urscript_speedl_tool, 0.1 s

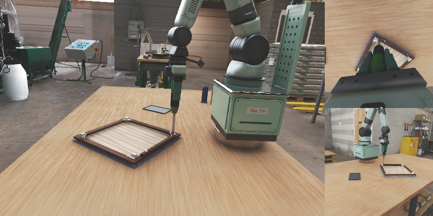R 63 207 851, 1 100 0, 12 0 -99, 35. Camera 396, 2 29 96, 100 -5 0

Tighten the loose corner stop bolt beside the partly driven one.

speedl(in_tool([0.000, 0.000, 0.000, 0.00, 0.00, 0.00]), a=5)
rq_move(187)
